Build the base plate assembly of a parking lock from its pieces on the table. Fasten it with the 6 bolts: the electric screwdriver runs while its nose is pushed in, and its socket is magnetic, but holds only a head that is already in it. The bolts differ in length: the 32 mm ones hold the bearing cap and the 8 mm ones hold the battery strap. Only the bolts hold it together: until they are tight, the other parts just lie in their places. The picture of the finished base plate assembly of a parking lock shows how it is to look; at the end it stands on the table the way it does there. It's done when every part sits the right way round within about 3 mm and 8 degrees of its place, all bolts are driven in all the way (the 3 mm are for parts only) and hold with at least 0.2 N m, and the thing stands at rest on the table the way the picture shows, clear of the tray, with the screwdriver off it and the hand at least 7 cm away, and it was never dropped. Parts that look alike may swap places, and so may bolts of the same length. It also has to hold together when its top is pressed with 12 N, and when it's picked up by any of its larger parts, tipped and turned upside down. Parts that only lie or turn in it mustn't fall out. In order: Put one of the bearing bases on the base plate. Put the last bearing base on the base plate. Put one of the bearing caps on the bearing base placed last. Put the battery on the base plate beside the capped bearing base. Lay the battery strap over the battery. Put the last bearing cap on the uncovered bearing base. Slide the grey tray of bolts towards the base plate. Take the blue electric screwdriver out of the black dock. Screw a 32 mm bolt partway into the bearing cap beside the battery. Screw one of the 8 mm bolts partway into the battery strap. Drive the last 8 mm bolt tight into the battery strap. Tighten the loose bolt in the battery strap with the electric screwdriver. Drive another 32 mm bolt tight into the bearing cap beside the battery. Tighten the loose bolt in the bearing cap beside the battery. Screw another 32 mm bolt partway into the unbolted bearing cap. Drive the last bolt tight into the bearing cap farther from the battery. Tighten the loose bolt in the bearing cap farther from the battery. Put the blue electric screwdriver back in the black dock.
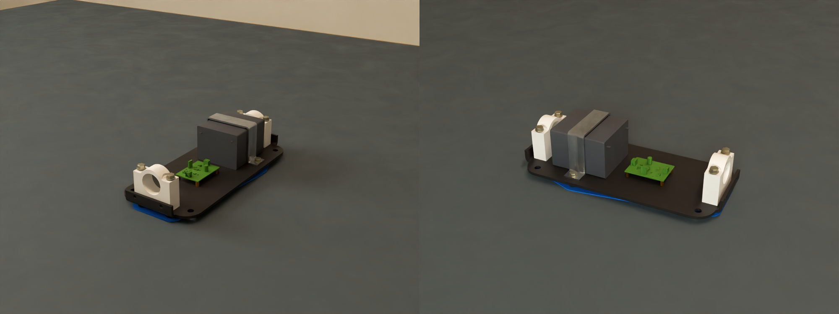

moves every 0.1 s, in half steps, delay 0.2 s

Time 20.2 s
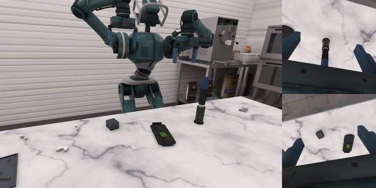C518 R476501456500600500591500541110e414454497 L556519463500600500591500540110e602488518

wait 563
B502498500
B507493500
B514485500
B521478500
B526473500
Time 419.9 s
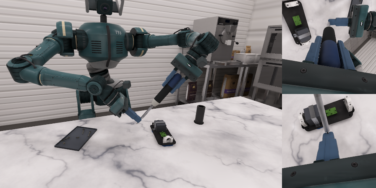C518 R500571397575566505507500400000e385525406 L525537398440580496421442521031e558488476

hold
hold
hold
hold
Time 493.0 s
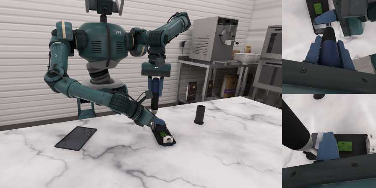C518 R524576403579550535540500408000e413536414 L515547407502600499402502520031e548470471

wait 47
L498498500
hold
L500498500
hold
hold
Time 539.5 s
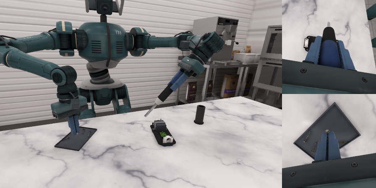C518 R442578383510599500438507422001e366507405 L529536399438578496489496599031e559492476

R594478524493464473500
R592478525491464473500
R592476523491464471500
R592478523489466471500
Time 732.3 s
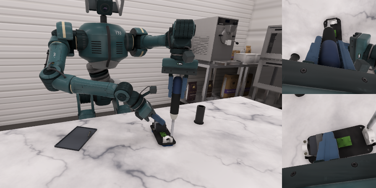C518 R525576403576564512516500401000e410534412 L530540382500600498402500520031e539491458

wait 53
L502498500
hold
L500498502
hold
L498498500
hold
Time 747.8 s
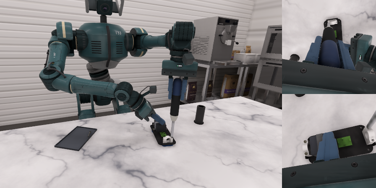C518 R525576403576564512516500401000e410534412 L531541383500600498402501520031e539491458

hold
hold
L500510500
hold
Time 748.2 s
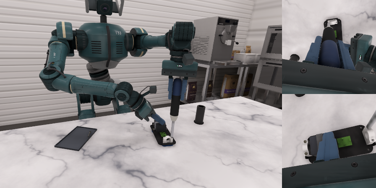C518 R525576403576564512516500401000e410534412 L531542383500600498402501520031e539491458

L500502500
L500496500
L500496500
hold
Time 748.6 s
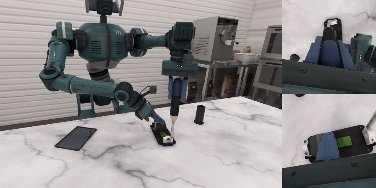C518 R525576403576564512516500401000e410534412 L531541383500600498402500520031e539491458

hold
hold
hold
hold
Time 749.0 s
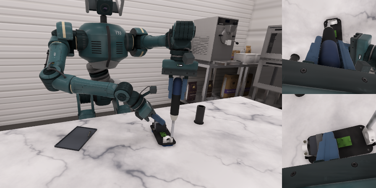C518 R525576403576564512516500401000e410534412 L531541383500600498402500520031e539491458

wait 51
R500504500
R500508500 L500496500
R500508500 L500492500
R500508500 L500486500
R498508502 L500480500
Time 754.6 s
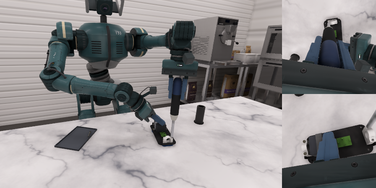C518 R525576403576564512516500401000e410534412 L531541383500600498402500520031e539491458

L500478500
L500470500
L500458500
R496502500 L500452502500506502500
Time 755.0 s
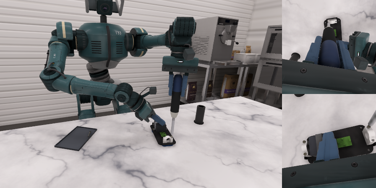C518 R525576403577563512515499401000e410534412 L531538383500600498402500520031e539489458

R494492499 L499456506499514506500
R490474499498498502500 L499470514496528516500
R484460498496496502514 L496486522494544523500
R470464497487488505510 L495500526491554527500
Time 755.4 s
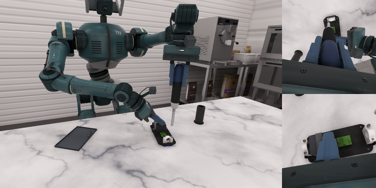C518 R524575403576564512516500401000e409533411 L530528383496600497404497528031e540485460

R456474498477480510500 L493510527487560529500
R442490498467470513500 L495514530483560530500
R432502497460460516500 L497514530479560530500
R426510496458454518500 L497516528475558532500
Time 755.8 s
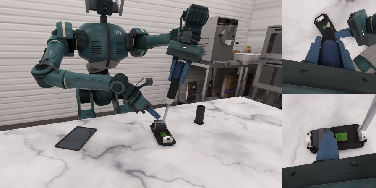C518 R517568402571569511527487405000e402527407 L529529389473596496426482565031e550491466

R426512496458452518500 L495520528473556531500
R424512496462450520500 L495522528471552527500
R422510498464448520500 L497520526471546525500
R424510498466446521500 L498514518478532520500
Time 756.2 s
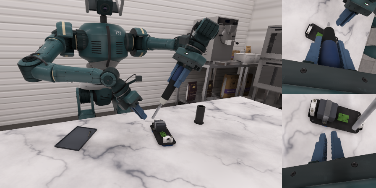C518 R502570402559580509556467424010e395523404 L529532395452587495461484591031e555498471

R424510496468444521500 L499508512487520513500
R424508496472444521500 L499502506493510505500
R424508498474444521500 L500500502498504502500
R422510498478442522500
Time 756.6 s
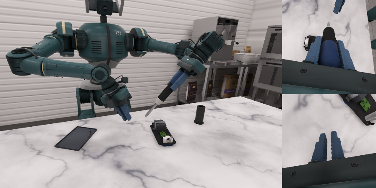C518 R485572401542590507585463463010e387516402 L528536399438578495488496599031e558505475

R422510498480440522500
R424508496482440522500
R424508496485440525500
R428510497488442523500
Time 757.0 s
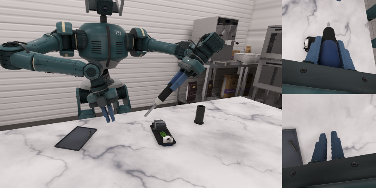C518 R468574400524597504596475511010e380511402 L528536399437578496489497599031e558505475

R432512495492446521500
R448518497494458518500
R466524499497472512500
R482522498497486506500
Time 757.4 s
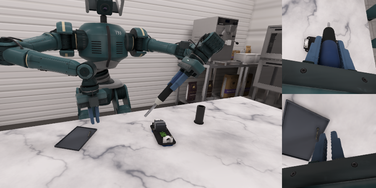C518 R452577399506600501584494553010e375508402 L528536399437578496489497599031e558505475

R492516499
R500508500
R502502500500500500500
hold
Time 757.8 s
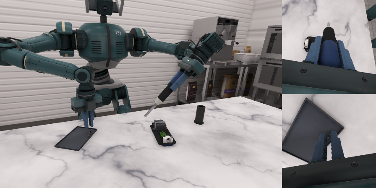C518 R447581399501600500577500564010e373509403 L528536399437578496489497599031e558505475

hold
R500500500
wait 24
R500506500
R500510500
R500512500
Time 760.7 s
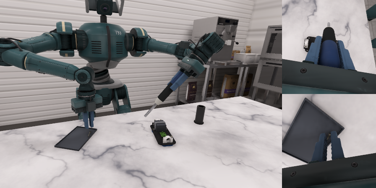C518 R447582399501600500577500564010e374509403 L528536399437578496489497599031e558505475

R498512500
R498512500
R498510500
R500508500
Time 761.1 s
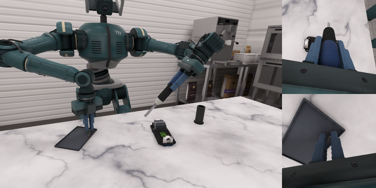C518 R447584399501600500577500564010e374510403 L528536399437578496489497599031e558505475

R500508500
R500506502
R500504502
R500504500
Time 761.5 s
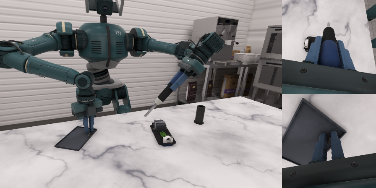C518 R447586399501600500577500564010e374511403 L528536399437578496489497599031e558505475

R500504500
R500504500
R500504500
R500504500
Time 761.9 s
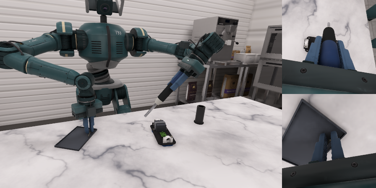C518 R447587399501600500577500564010e374511403 L528536399437578496489497599031e558505475

R500500500
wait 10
R500498500
R500498500500500500497
hold
hold
hold
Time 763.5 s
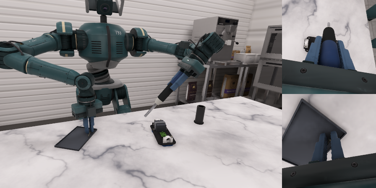C518 R447587399501600500577500564007e374511403 L528536399437578496489497599031e558505475

R500500500500500500497
hold
hold
R500500500500500500506
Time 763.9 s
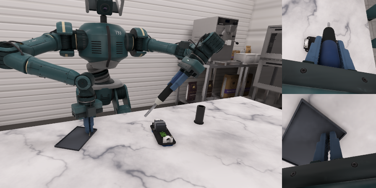C518 R447587399501600500577500564006e374511403 L528536399437578496489497599031e558505475

hold
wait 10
R500494500
R498490500
R494488501
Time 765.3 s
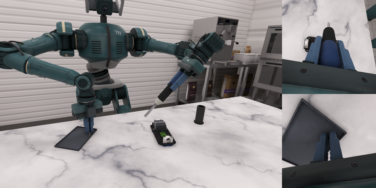C518 R447587399501600500577500564006e374511403 L528536399437578496489497599031e558505475

R488490503
R482496502
R478502500
R484506500
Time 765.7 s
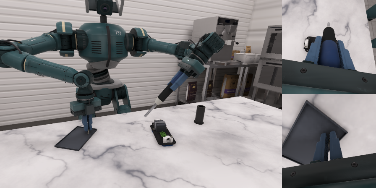C518 R445585399501600500577500564006e373510403 L528536399437578496489497599031e558505475

R494508501
R500510500
R500508500500500500514
R500504500500500500504
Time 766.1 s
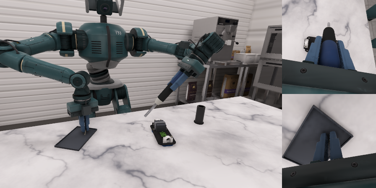C518 R442586399500600500577500564006e370510404 L528536399437578496489497599031e558505475

hold
hold
hold
R500496500
R500492500
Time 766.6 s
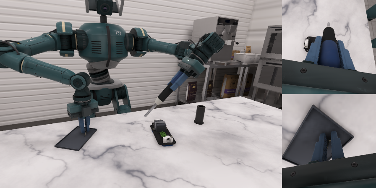C518 R442587399500600500577500564010e370511404 L528536399437578496489497599031e558505475

R502488498
R502484496
R505482492
R507484491
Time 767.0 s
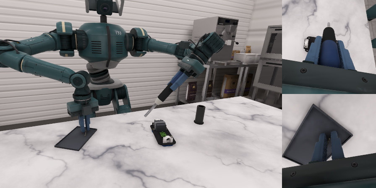C518 R443585399501600500577500564010e370510404 L528536399437578496489497599031e558505475

R511488489
R511490487
R509492491
R505494494
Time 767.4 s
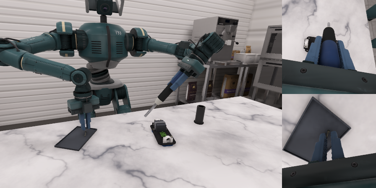C518 R445582397500600500577500564010e371509404 L528536399437578496489497599031e558505475

hold
hold
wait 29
R500500500500500500504
R498504500500508500500
